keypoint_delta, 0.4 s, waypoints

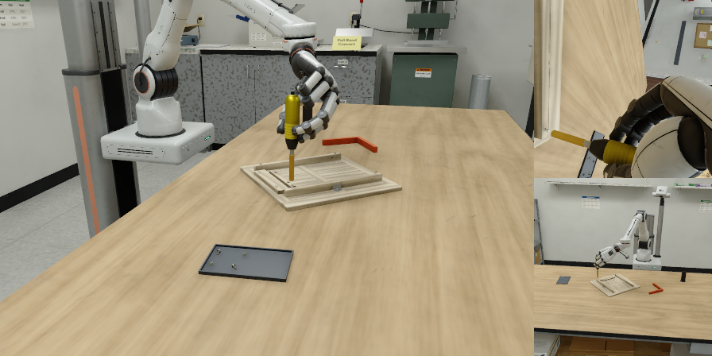R 55 237 966, -53 61 -59, 77 7 -63, 25, tips 22 41 177, 34 90 179, 9 84 178, -14 61 79, -31 60 72. Base. Camera 1167, 0 34 94, 100 1 0

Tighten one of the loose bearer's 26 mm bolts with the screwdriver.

R502506496510502496484499513t499514497i498493498m499495498r500500500l501500500 B500500500
